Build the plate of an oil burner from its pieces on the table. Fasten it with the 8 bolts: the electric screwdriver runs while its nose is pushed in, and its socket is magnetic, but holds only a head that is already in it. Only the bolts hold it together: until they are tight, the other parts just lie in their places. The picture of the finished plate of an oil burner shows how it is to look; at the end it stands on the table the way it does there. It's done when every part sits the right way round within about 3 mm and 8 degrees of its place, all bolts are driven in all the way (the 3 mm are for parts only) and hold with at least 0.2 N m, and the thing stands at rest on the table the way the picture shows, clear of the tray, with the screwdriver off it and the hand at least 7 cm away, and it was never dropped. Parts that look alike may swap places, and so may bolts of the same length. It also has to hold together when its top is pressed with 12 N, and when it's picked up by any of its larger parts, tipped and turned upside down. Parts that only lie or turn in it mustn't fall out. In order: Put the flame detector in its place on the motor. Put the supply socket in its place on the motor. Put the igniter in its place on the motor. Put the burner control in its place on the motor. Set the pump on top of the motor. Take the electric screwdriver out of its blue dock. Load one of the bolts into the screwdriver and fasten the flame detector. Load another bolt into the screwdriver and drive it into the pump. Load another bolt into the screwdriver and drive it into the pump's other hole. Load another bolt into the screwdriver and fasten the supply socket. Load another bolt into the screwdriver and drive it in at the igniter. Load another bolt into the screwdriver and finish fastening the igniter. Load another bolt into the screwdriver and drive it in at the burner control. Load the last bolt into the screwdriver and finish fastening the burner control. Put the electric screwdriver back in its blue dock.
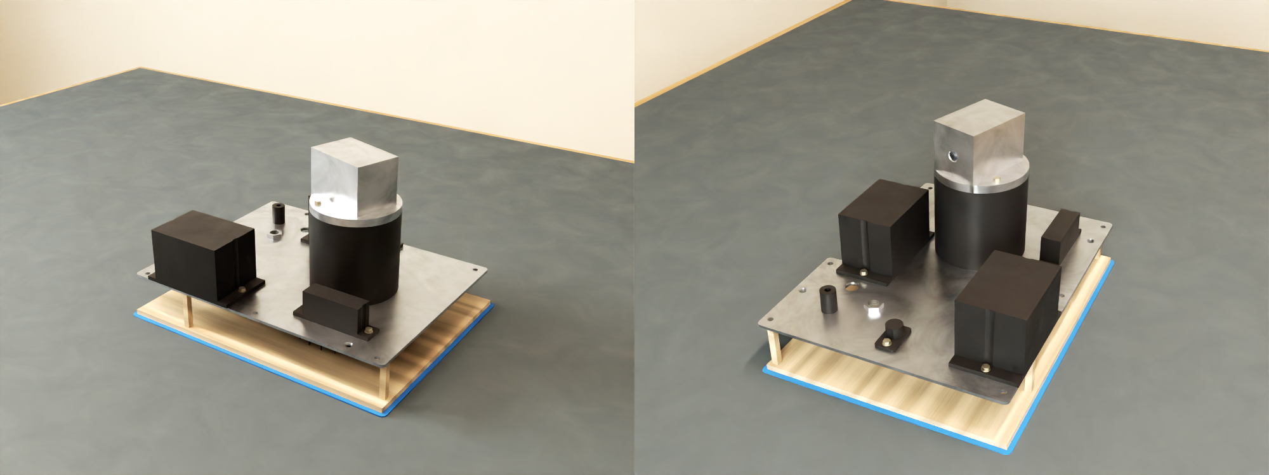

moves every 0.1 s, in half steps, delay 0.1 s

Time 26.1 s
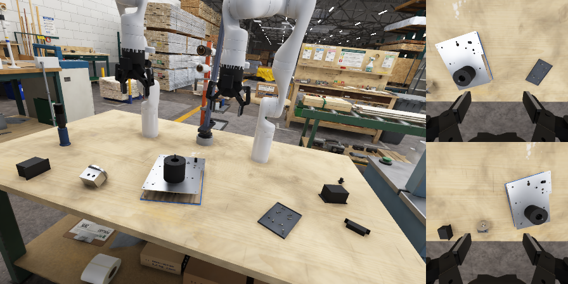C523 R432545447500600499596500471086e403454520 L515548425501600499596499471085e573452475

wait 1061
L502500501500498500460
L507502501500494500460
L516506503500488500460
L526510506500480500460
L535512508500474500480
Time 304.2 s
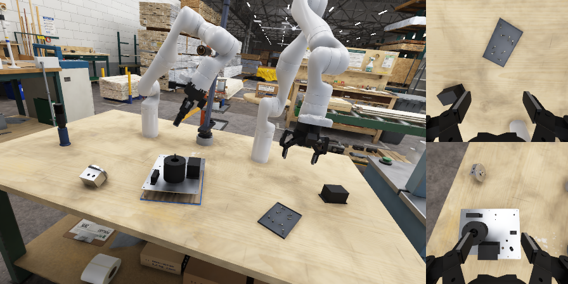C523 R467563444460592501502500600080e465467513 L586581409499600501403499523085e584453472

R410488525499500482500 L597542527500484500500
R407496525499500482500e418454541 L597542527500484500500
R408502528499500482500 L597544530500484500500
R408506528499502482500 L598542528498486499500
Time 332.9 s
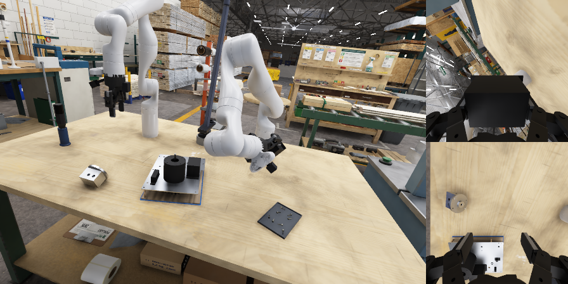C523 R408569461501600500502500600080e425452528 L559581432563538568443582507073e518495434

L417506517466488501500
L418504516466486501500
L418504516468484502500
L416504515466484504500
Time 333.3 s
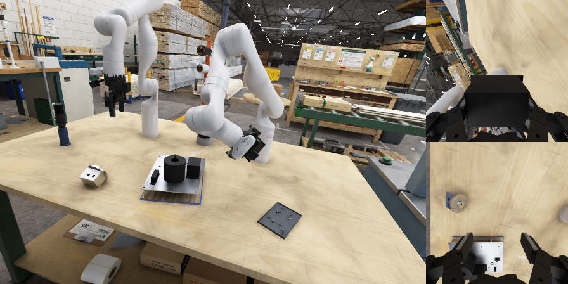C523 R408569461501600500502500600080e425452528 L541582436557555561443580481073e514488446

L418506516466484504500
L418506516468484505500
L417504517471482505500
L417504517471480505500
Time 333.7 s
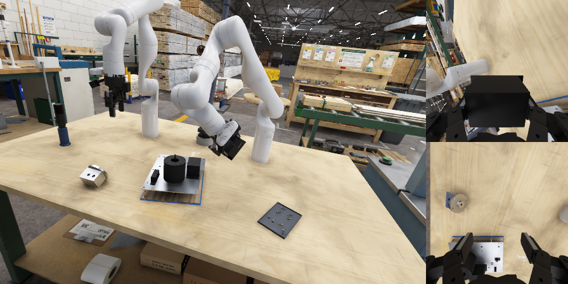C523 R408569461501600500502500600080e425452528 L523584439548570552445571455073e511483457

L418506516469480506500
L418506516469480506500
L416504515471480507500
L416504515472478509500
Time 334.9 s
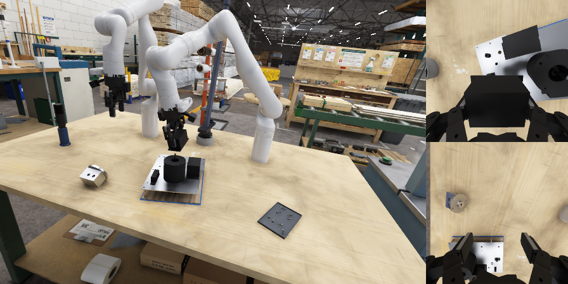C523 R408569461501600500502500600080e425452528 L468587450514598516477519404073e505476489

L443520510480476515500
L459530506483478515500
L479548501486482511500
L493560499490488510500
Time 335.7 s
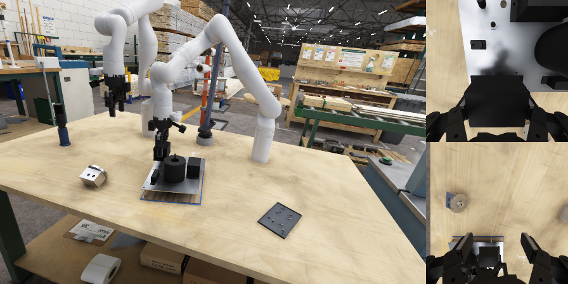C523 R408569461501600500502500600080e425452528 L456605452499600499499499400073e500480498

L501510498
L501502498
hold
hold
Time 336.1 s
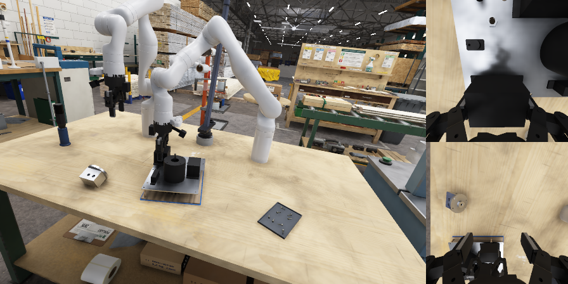C523 R408569461501600500502500600080e425452528 L457608452499600499499499400073e500481498

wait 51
L500502500
hold
L500504500
L497502500
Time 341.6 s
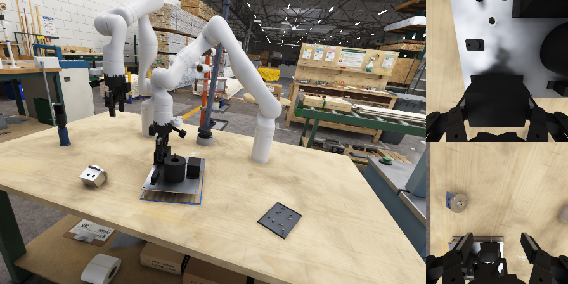C523 R408569461501600500502500600080e425452528 L457608452499600499499499400073e500481498

L500504500
L500502500
L500504500
L500504500
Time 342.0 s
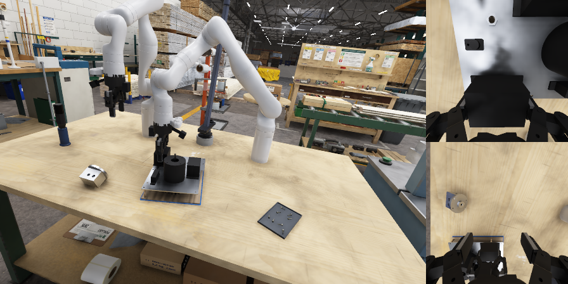C523 R408569461501600500502500600080e425452528 L457609452499600499499499400073e499481497

L500504500
L500502500
hold
hold
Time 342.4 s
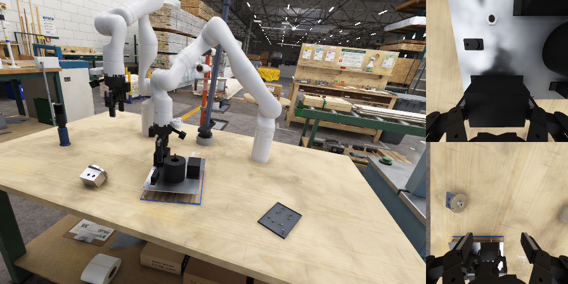C523 R408569461501600500502500600080e425452528 L456610452499600499499499400073e499482498

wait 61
L500502500
hold
hold
hold
hold
hold
hold
hold
hold
hold
hold
hold
hold
hold
hold
hold
hold
hold
hold
hold
hold
hold
hold
hold
hold
hold
hold
hold
hold
hold
hold
hold
hold
hold
hold
hold
hold
hold
hold
hold
hold
hold
hold
hold
hold
hold
hold
hold
hold
hold
hold
hold
hold
hold
hold
hold
hold
hold
hold
hold
L500504500500500500514
L500504500500500500510
hold
hold
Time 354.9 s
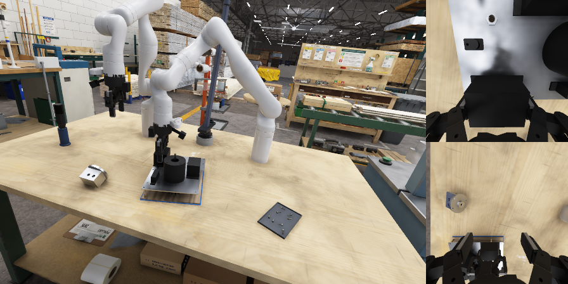C523 R408569461501600500502500600080e425452528 L457610452499600499499499400084e499482498

R501500498500498500505 L498496499
R499504494500496500500 L500484500
R497508487501492498500 L500468500
R494514479504484498496 L497442500
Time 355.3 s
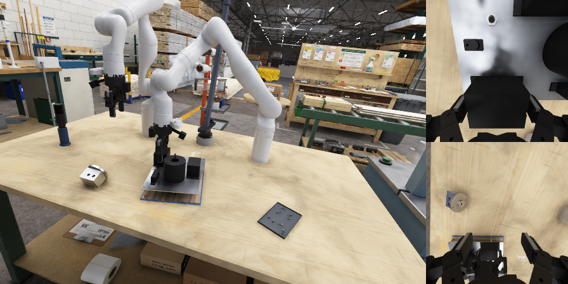C523 R407570461501600501500499600085e425452526 L457608452499600499499499400083e500480498

R494520469504478498500 L497424500
R493526461505472497500 L500424500
R492530455505468497500 L510436500
R489532453505466497500 L533446491
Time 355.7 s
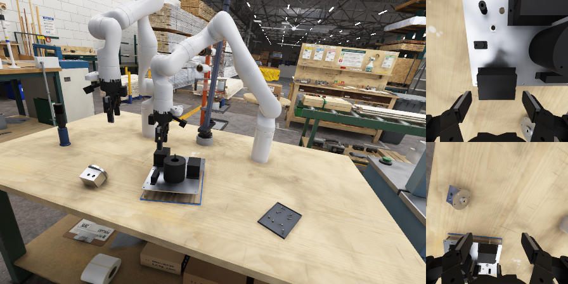C523 R406574453502600505481496598082e427456512 L457593452499600498499498400083e507474500

R489532453507464495500 L558456482e543466501
R488532454507464495500 L584466473
R489534453505466494500 L595472471
R491532451505466494500e490536436 L602476466
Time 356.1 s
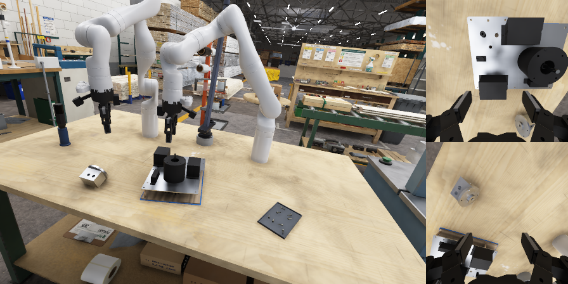C523 R404581443503599511455492589082e425463497 L471584448499600499499499400083e519465499

R489532453505466494500 L603480468
R492532452503466493500 L603480468
R489534453503466493500 L604480466
R491532451505466491500 L605480469
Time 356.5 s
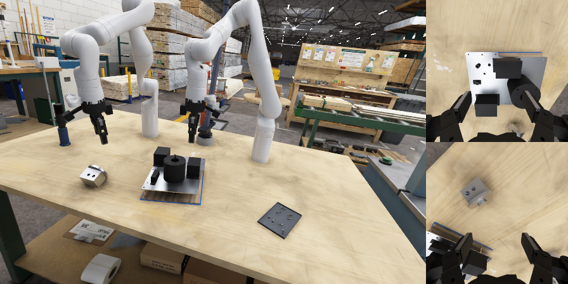C523 R401588432505599516433492574082e422472483 L493580441498600499498499400083e534458495

R489532453505466491500 L605480469
R489532453505466491500 L603480468
R489532453505468491500 L604480466
R490536456503468490500 L603480468
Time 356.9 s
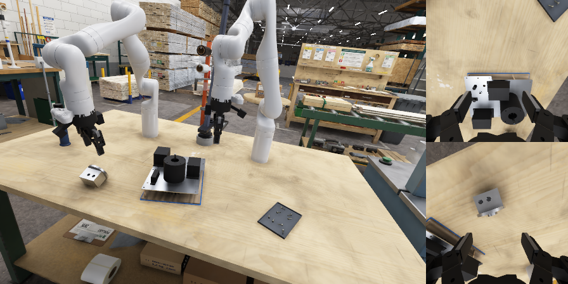C523 R399595422507597521416494554082e416484471 L516575434498600499499499400083e548453493

R490536458502470491500 L600480468
R494538467502474491500 L594482470
R497538475502478494500 L585484474
R497540487501486496500 L570488480
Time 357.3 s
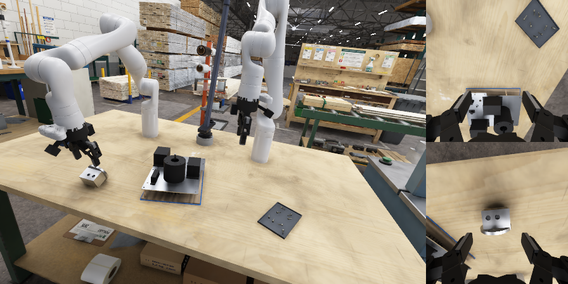C523 R397603414508596525406499534082e411495462 L537571427498600499498499400083e558451492

R501538496500494497500 L555490483
R499528502 L536492488
R503518505 L520494491
R502508501
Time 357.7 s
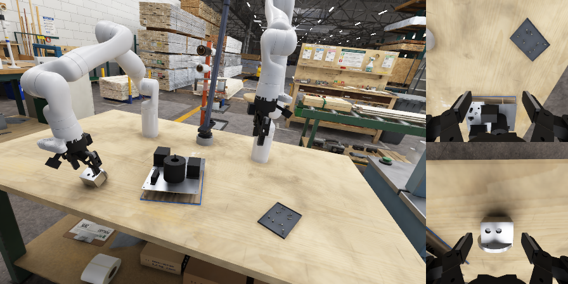C523 R397610413508596527405500530082e410498460 L548569424498600499499499400083e560451491

hold
L500502500
hold
L500500500
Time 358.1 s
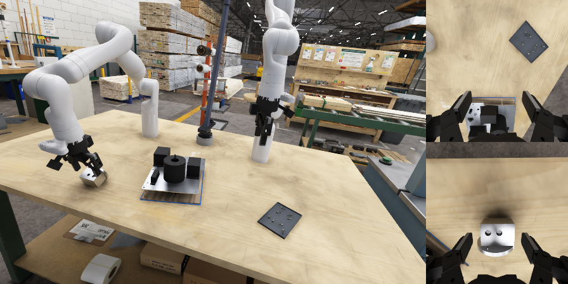C523 R397611413508596526405500530082e410498460 L549569424499600499499499400083e560451491

hold
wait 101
R500504503
R500510503
R501522506
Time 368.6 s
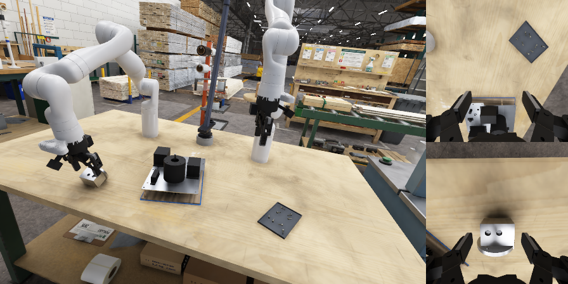C523 R397612413508596526405500530082e410498460 L549569424499600499499499400083e560451491

R502532510
R502534510
R502528507
R502522507
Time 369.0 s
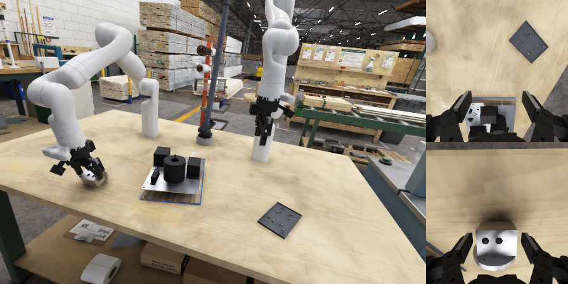C523 R398618415508596526405500530082e411500459 L549569424499600499499499400083e560451491

R502516504
R502506501
hold
hold
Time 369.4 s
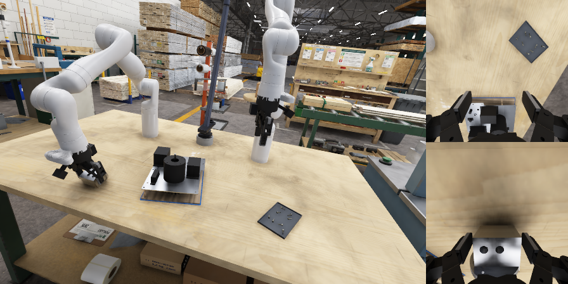C523 R398621416508596526405500530082e411500459 L549569424499600499499499400083e560451491

R500500500500500500460
R500500500500500500460
R500500500500500500460
R500500500500500500460
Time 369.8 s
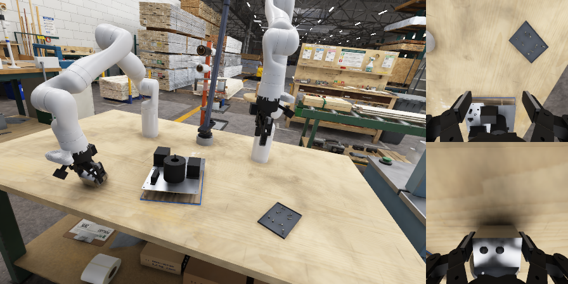C523 R398621416508596526405500530063e411500459 L549569424499600499499499400083e560451491

R500500500500498500490
R500500500500498500490
R500500500500500500490
hold
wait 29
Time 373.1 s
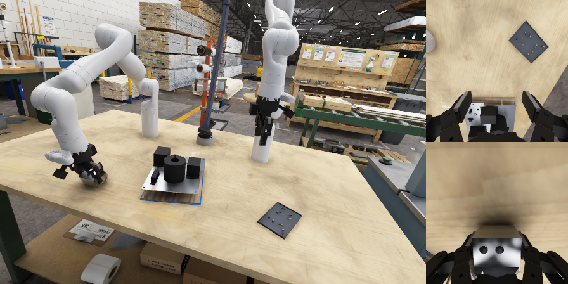C523 R398621416508596526404500530063e411500459 L549569424499600499499499400083e560451491

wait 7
L500500500500500500475
R500492500 L496498499502498501500
R502480501 L488498498500494503500
R504458501500498497500 L476494498499490507500
R510438498497494495500 L463490498501486511500
R516436500492486491500e500458528 L448486497503478515500
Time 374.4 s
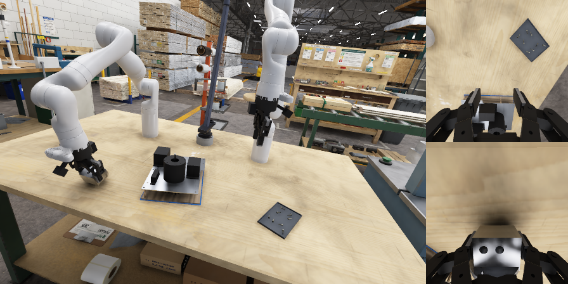C523 R399615416509596526404501529063e410496462 L545568423495600499504499400058e560451491

R526444503489478486500 L438486497505474519500
R535454505487474482500 L432484499505472522500e488502498
R536458500485474480500 L432482499507472523500
R534464502484474482500 L432484499508472522500
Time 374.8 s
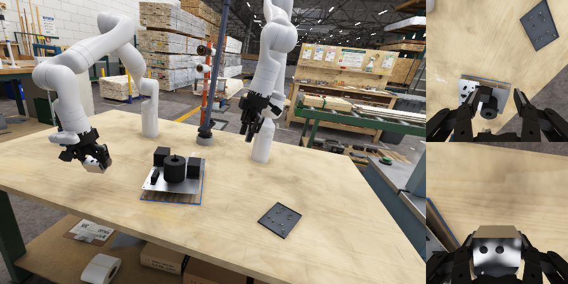C523 R405604416516597519402514512063e409486469 L531565423481598500524505403058e558451491

R536466503484474482500 L433484497510472523500
R537466505483472483500 L432484499510472523500
R536466503480472484500 L433482497512472523500
R539466503480474484500 L432482499512474523500
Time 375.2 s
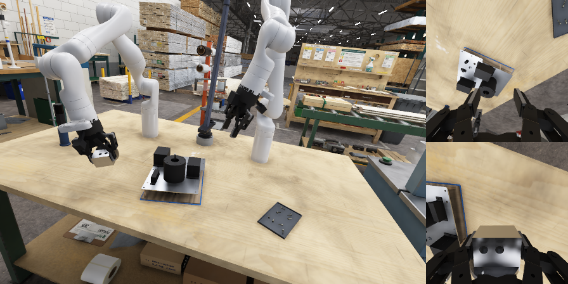C523 R413598417525596510404526488063e405478477 L516561423466594501542516411058e555452489

R536466503481474485500 L433482497512474523500
R536466503480474486500 L433482497515474523500
R536468503477474487500 L433482497515474523500
R536466503477474487500 L432484499516474521500
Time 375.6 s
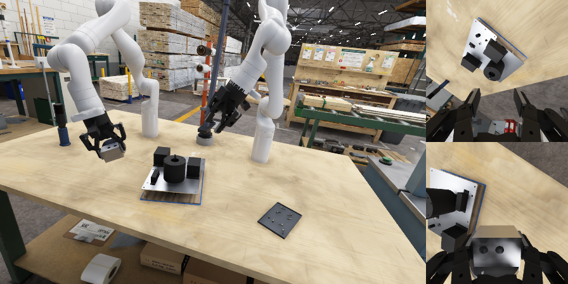C523 R421591417534594501412533465063e401472485 L501557422451587503555533423059e552453488

R536466503477474487500 L432486499518476522500
R536466503476476488500 L431484496520476524500e472510487
R536464503475476490500 L434482496520476524500
R536466503473476491500 L432484499519478521500
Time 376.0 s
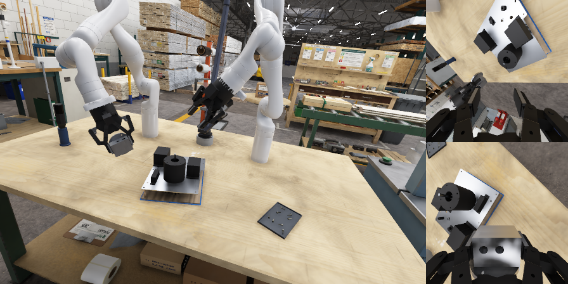C523 R430584418543590491424531443063e397468492 L486554422437578504561552440058e546454485

R536466503473476491500 L433486497519480521500
R535466505475476493500 L436492500519484518500
R535466505475476493500 L444496499516486515500
R536466503472478493500 L450506501511490512500
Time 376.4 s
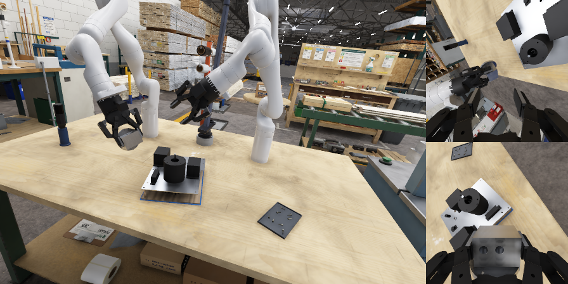C523 R437577419550585483438522425063e394465499 L471551421427568505560567457058e541457482

R536466503471478495500 L456516500507494508500
R536466503471478495500 L468520502
R535468505471478495500 L480516502500498503500
R535468505470480496500 L490508502
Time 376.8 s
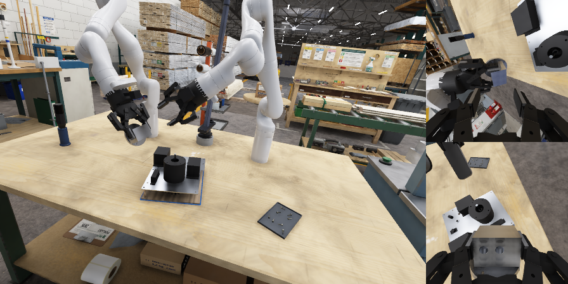C523 R446570419558578474452506412063e390462505 L463554421424565505559572463059e536459480

R535468505470482496500
R533470504471482497500
R529474503474484500500
R523478503478488498500
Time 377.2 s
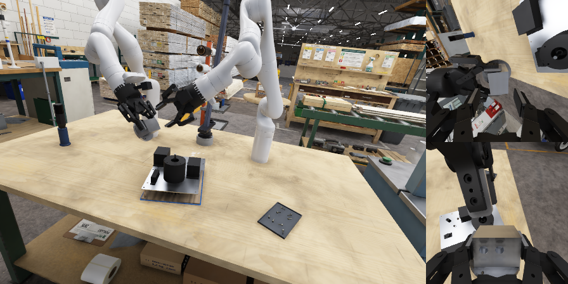C523 R453564420563570466465486407063e386462510 L462555422424564505558572463058e536459480

R519480502483492499500
R512486502488494498500
R509490502493494499500
hold
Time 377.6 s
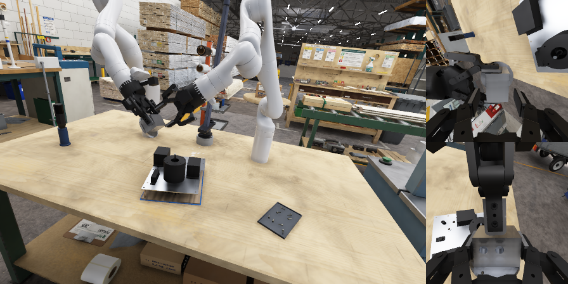C523 R457560421566565462471475408063e384462512 L462555422423564504558572463058e536459480

hold
hold
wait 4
R500496500
hold
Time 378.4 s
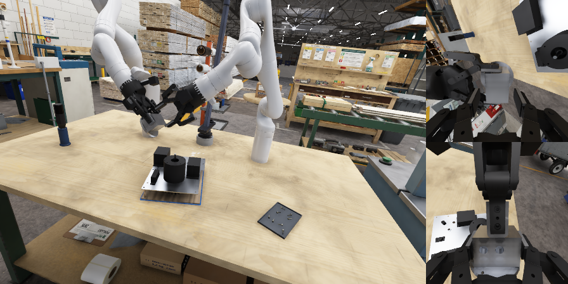C523 R457560421566565462472475407063e383462512 L462555422424564504558572463058e536459480

hold
hold
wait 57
L496504499
L490508500
